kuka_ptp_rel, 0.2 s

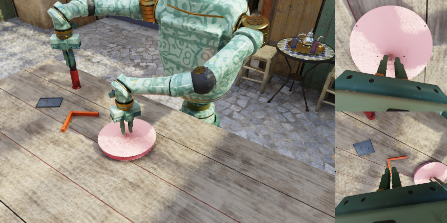R joints 81 74 -63 108 133 -126 40, 437 -406 252, 0 0 -100, -61 79 0, 7. L joints 84 -4 -99 69 106 -92 -14, 474 -70 66, 1 -1 -100, -89 45 -1, 20. Torso joints 307. Base. Camera 1130 576 836, -66 -45 -60, -57 82 1

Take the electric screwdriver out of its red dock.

R: PTP_REL {A1 -0.01, A2 -0.02, A3 0.00, A4 -0.05, A5 -0.01, A6 0.00, A7 -0.04}
R: GRIP(8.3)
L: PTP_REL {A1 1.19, A2 0.19, A3 0.47, A4 0.91, A5 1.33, A6 -1.14, A7 0.87}
